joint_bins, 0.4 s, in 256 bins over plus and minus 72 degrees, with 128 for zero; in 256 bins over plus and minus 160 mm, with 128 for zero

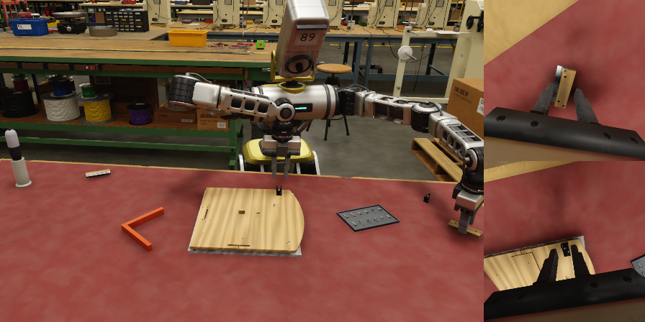R joints 118 35 -105 127 -71 78 98, 312 -96 75, 1 -1 -100, 19 98 -1, 25. L joints 95 32 -101 41 -87 94 -135, 580 363 25, -9 12 -99, 58 -80 -15, 38. Torso joints 230. Base. Camera 1383 -368 628, -90 13 -42, 14 99 0

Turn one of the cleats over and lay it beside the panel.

128 128 128 128 128 128 128 59 127 128 128 129 128 127 128 88 128 128 128 128
